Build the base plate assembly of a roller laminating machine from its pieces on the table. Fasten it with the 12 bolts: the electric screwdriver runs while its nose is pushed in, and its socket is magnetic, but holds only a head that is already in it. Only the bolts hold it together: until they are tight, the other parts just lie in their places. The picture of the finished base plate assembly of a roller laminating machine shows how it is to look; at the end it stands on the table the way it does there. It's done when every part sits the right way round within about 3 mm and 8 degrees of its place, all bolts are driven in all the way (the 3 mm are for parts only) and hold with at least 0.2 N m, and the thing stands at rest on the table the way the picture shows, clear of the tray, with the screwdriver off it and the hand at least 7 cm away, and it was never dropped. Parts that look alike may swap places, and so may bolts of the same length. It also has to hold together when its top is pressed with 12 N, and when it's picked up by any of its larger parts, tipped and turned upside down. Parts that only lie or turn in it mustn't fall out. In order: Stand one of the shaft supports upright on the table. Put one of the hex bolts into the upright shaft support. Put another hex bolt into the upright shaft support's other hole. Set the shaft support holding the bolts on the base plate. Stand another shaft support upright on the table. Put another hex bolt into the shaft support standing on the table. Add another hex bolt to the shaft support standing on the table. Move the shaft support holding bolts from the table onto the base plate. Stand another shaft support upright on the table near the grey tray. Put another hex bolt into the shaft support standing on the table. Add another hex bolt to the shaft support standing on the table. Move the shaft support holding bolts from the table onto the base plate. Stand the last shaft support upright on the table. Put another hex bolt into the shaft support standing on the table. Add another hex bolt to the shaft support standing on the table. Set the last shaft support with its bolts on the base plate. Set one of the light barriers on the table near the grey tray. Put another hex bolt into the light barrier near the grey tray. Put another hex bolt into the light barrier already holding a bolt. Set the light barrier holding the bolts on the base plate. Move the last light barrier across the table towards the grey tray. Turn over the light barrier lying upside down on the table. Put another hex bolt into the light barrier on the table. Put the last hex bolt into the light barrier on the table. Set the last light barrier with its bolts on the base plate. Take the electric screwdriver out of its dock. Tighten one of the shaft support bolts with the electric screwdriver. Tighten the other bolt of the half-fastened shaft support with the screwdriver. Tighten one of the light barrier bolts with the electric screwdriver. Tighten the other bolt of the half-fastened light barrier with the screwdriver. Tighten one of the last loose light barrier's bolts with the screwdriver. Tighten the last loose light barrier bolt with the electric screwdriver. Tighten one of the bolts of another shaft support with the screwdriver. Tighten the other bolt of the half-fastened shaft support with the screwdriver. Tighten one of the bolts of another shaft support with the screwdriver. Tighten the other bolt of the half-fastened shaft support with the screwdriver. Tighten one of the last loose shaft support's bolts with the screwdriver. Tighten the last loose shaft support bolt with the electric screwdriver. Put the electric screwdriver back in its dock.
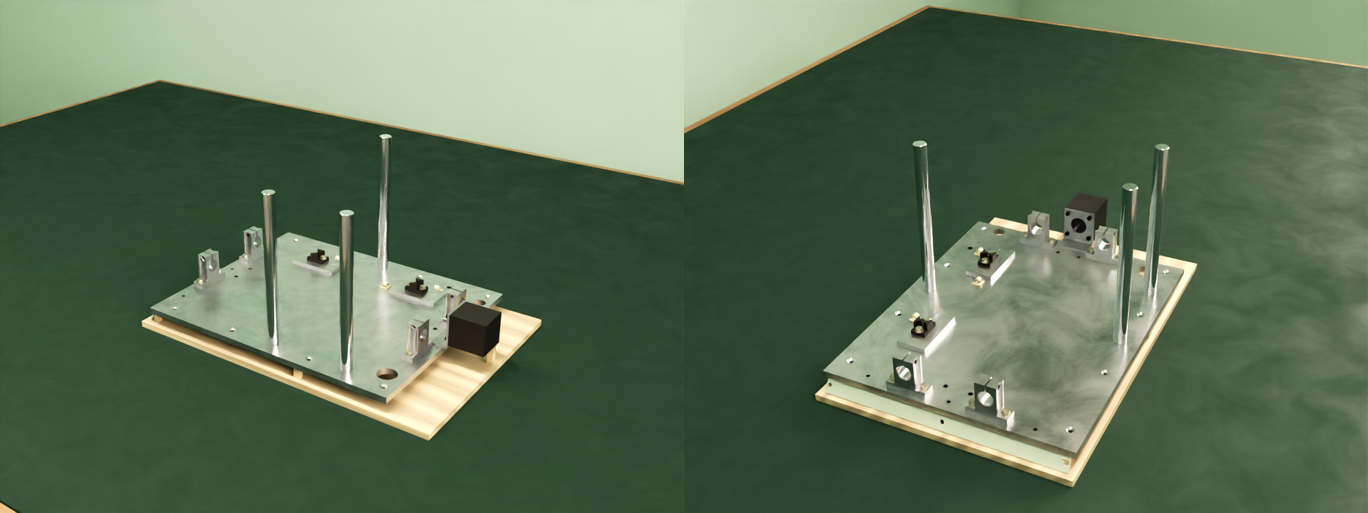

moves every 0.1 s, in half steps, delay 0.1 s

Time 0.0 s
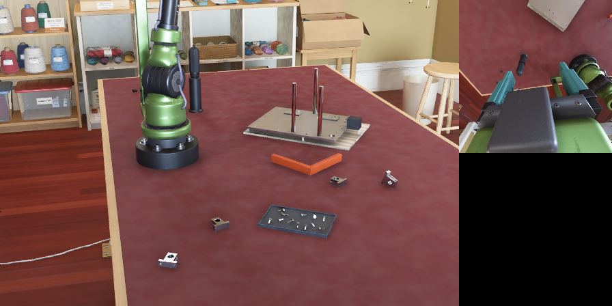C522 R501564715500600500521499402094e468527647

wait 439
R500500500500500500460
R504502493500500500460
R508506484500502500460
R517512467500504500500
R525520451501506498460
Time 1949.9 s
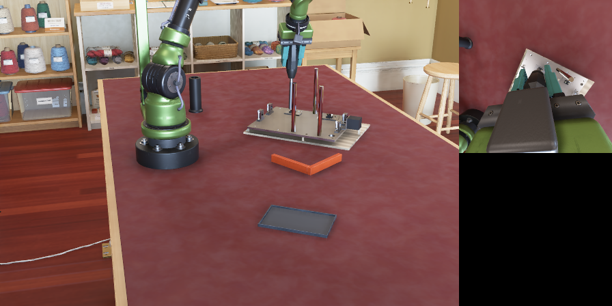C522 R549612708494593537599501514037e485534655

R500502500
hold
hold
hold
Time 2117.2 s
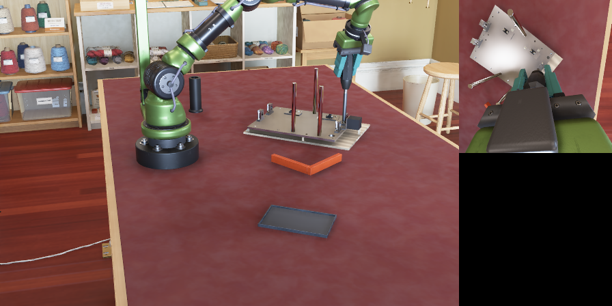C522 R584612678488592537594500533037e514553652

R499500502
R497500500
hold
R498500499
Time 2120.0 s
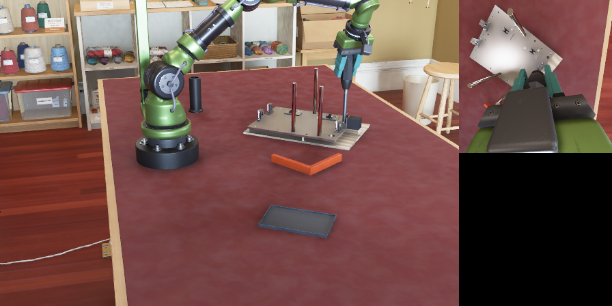C522 R584612677488592537594499533037e514553652

hold
hold
hold
hold
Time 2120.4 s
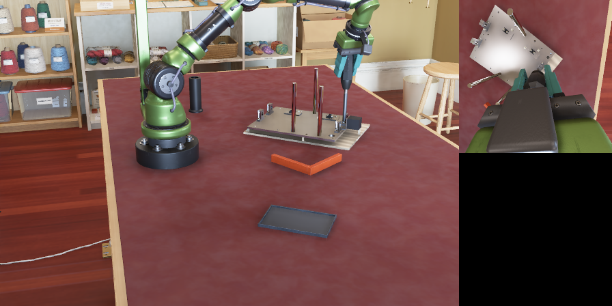C522 R584612677488592537594499533037e514553652

hold
hold
hold
hold
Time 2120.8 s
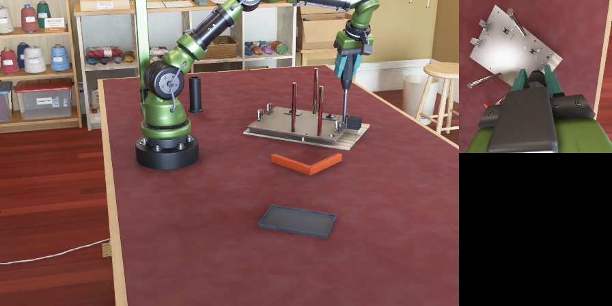C522 R584612677488592537594499533037e514553652

hold
hold
R500500500
R500498500500508500500
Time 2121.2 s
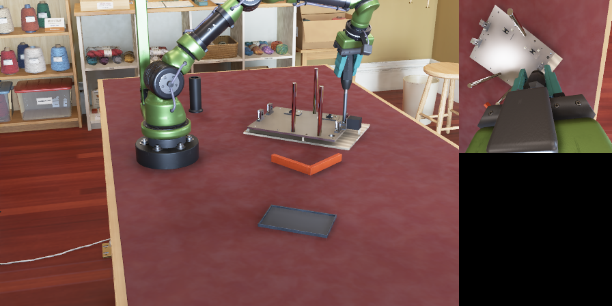C522 R584612677488592537594499533037e514553652

R502498501500522500500
R504498501500532500500
R507496501500538500500
R507496501500538500500
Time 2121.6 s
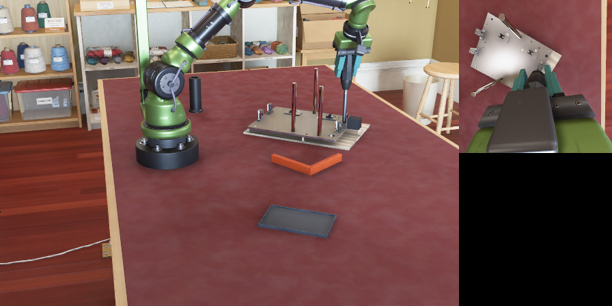C522 R585612678497592539600499509037e511550653

R507496501500538500500
R506496499500530500500
R503496503500516500500
R502500501
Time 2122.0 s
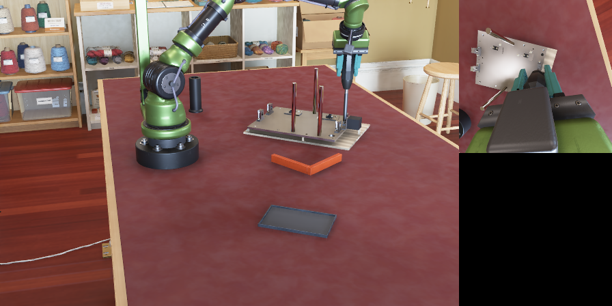C522 R586612678504592539600499492037e507547655

hold
hold
hold
R499498502
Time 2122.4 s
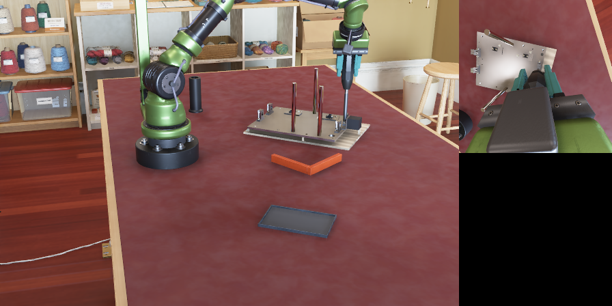C522 R586612678504592538600499492037e507547655

hold
R498500499
R500500497
hold
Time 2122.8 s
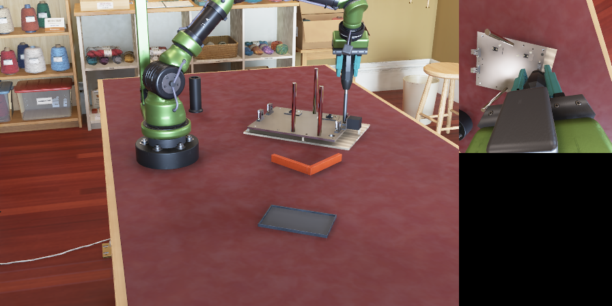C522 R586612678504592539600499492037e507547655

hold
hold
R498498499
hold
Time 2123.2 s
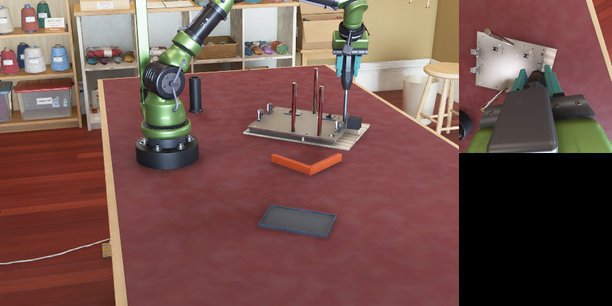C522 R586612678504592539600499492037e507547655

R497498500
hold
R497498500
R498498499
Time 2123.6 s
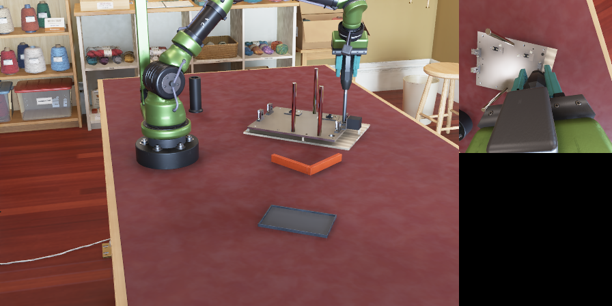C522 R585612678504592539600499492037e507547655

hold
R501500498
hold
hold
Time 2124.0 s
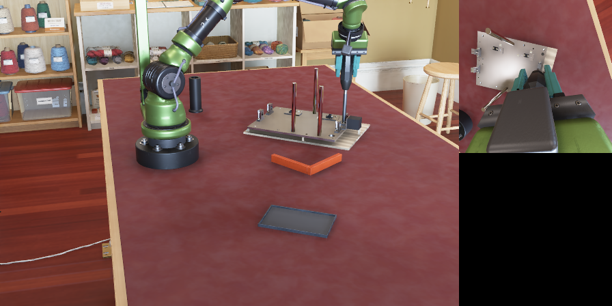C522 R586613678504592539600499492037e507547655

hold
hold
hold
hold
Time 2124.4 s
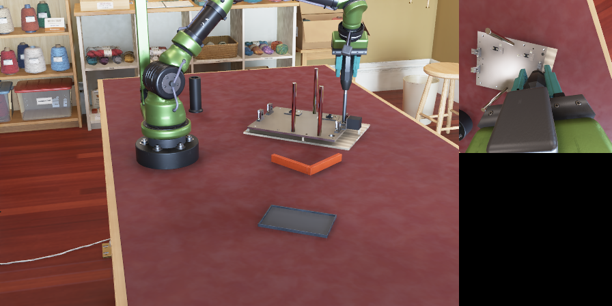C522 R586613678504592539600500492037e507547655

hold
hold
hold
hold
hold
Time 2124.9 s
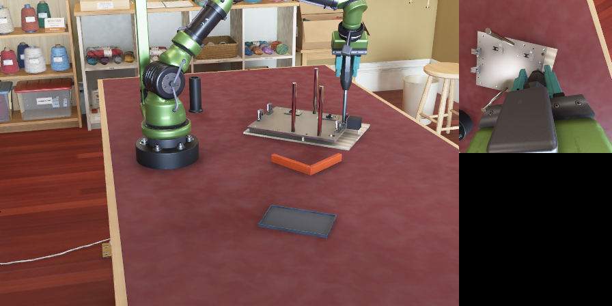C522 R586613678504592539600500492037e507547655

hold
hold
hold
hold
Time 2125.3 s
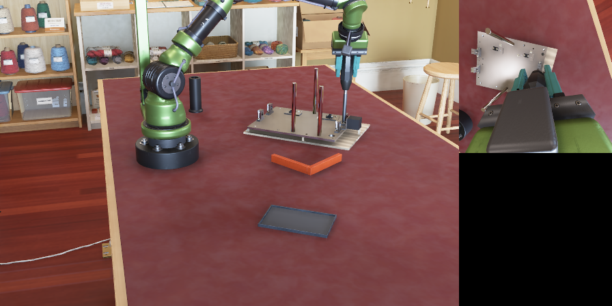C522 R586613678504592539600500492037e507547655

hold
hold
hold
hold
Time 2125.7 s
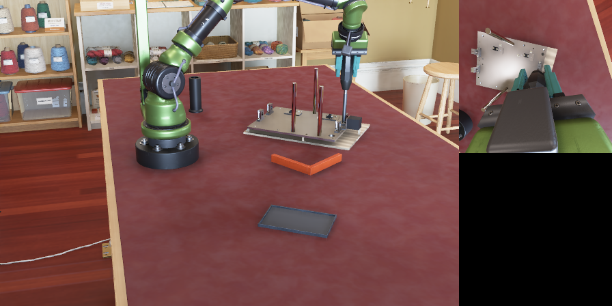C522 R586613678504592539600500492037e507547655

hold
hold
hold
hold
hold
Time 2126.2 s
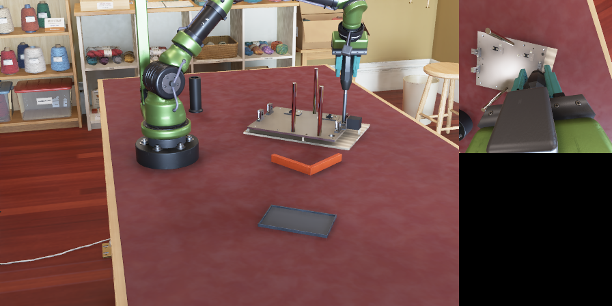C522 R586613678504592539600500492037e507547655

hold
hold
hold
hold
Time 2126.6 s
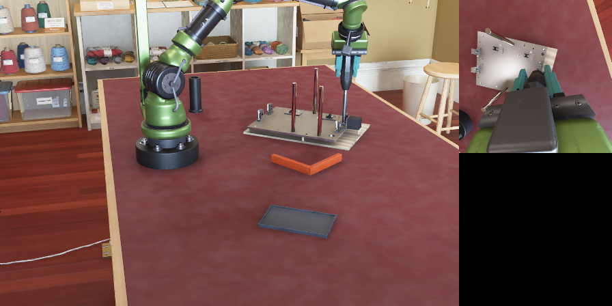C522 R586613678504592539600500492037e507547655

hold
hold
hold
hold
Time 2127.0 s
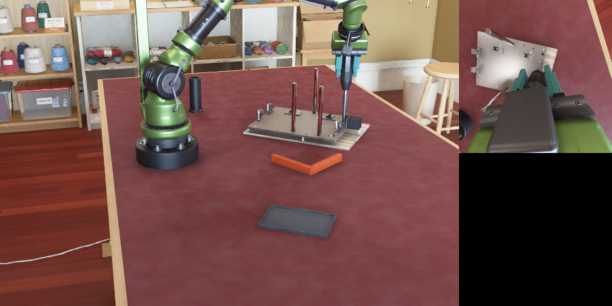C522 R586613678504592539600500492037e507547655

hold
hold
hold
hold
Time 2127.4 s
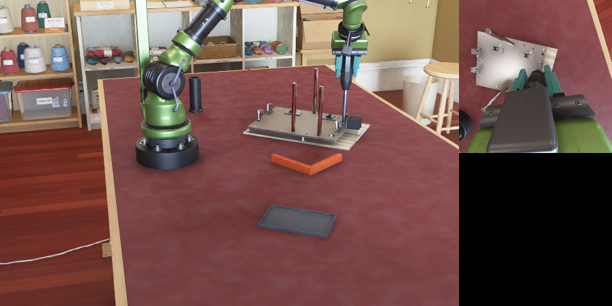C522 R586613678504592539600500492037e507547655

hold
hold
hold
hold
hold
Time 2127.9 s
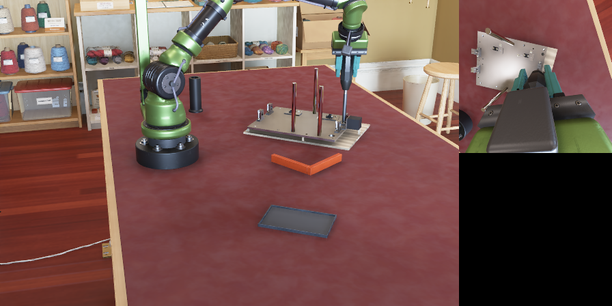C522 R586613678504592539600500492037e507547655

hold
hold
hold
hold
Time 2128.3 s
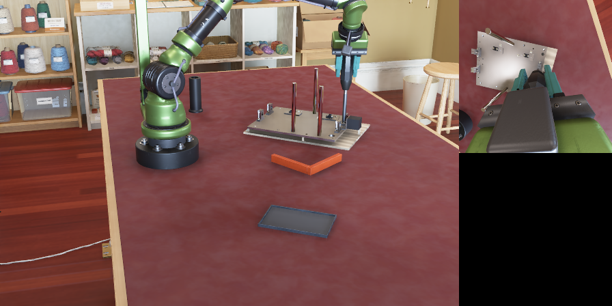C522 R586613678504592539600500492037e507547655

hold
hold
hold
hold
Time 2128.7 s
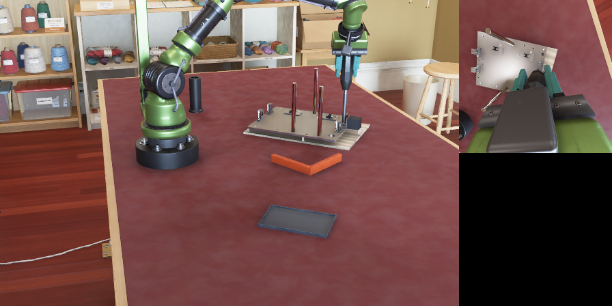C522 R586613678504592539600500492037e507547655

hold
hold
hold
hold
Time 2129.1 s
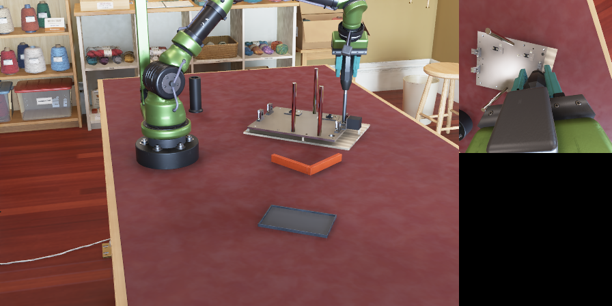C522 R586613678504592539600500492037e507547655

hold
hold
hold
hold
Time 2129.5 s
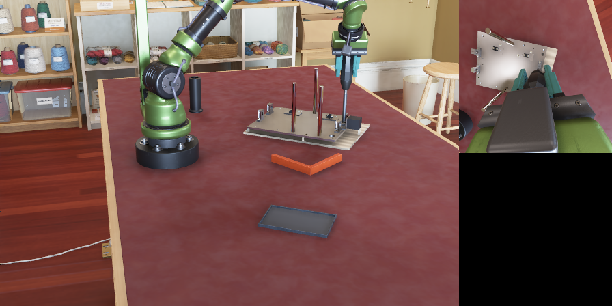C522 R586613678504592539600500492037e507547655

hold
hold
hold
hold
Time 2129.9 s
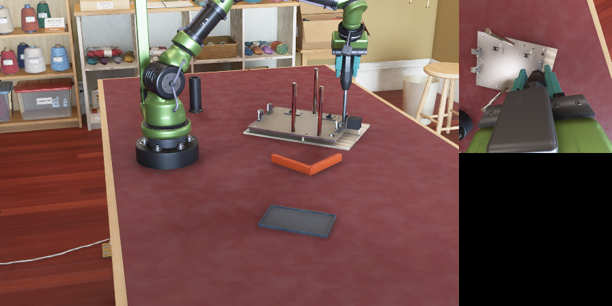C522 R586613678504592539600500492037e507547655

hold
hold
hold
hold
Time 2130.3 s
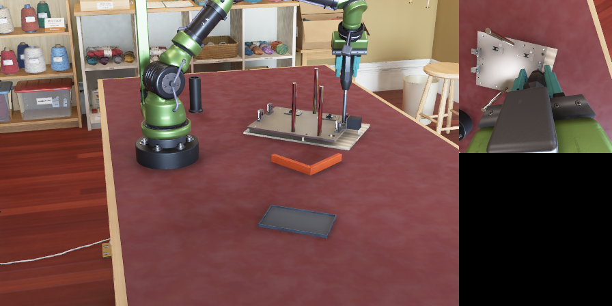C522 R586613678504592539600500492037e507547655

hold
hold
hold
hold
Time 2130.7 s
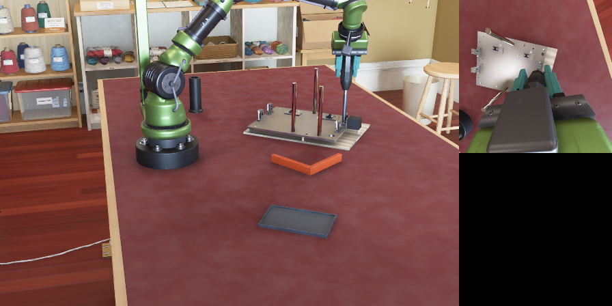C522 R586613678504592539600500492037e507547655

hold
hold
hold
hold
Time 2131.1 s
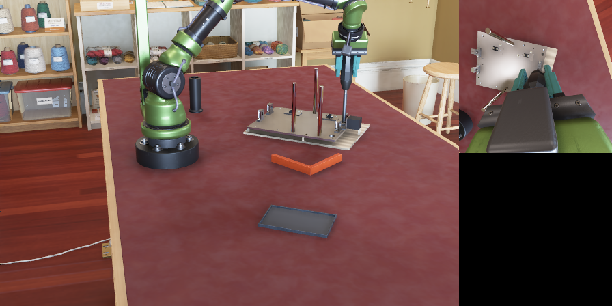C522 R586613678504592539600500492037e507547655

hold
hold
hold
hold
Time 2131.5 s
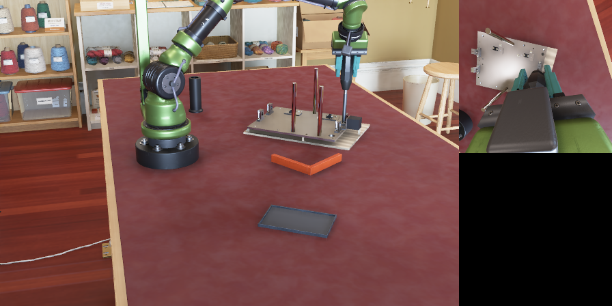C522 R586613678504592539600500492037e507547655

hold
hold
hold
hold
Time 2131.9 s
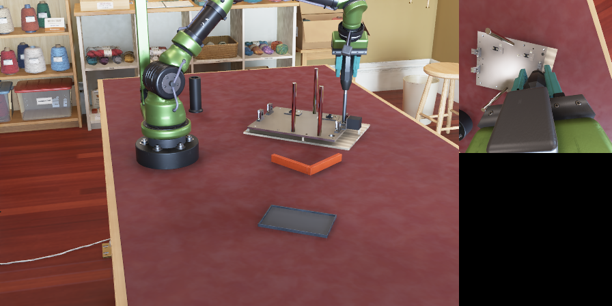C522 R586613678504592539600500492037e507547655

hold
hold
hold
hold
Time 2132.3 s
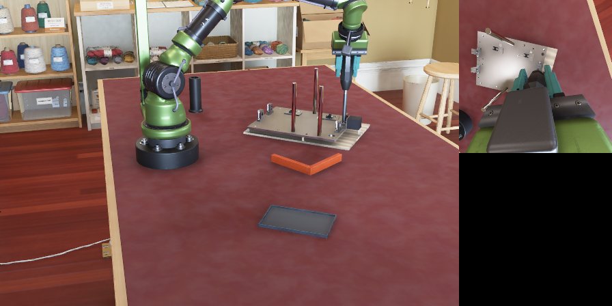C522 R586613678504592539600500492037e507547655

hold
hold
hold
hold
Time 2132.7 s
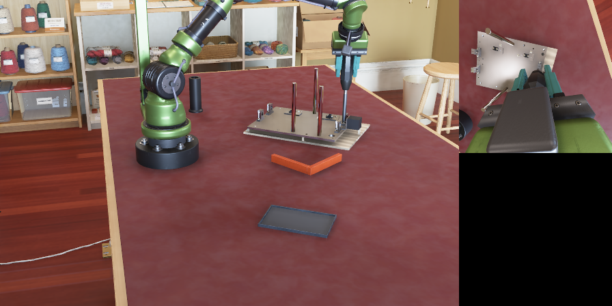C522 R586613678504592539600500492037e507547655

hold
hold
hold
hold
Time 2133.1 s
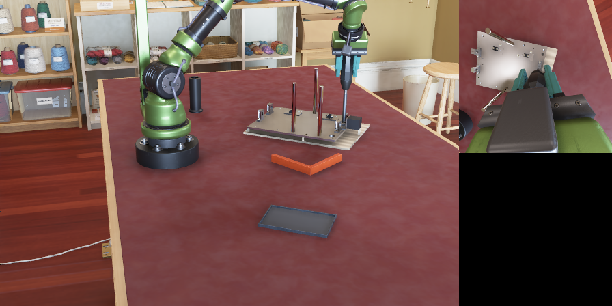C522 R586613678504592539600500492037e507547655

hold
hold
hold
hold
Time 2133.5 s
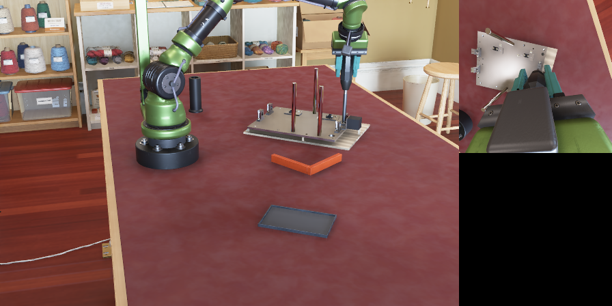C522 R586613678504592539600500492037e507547655

hold
hold
hold
hold
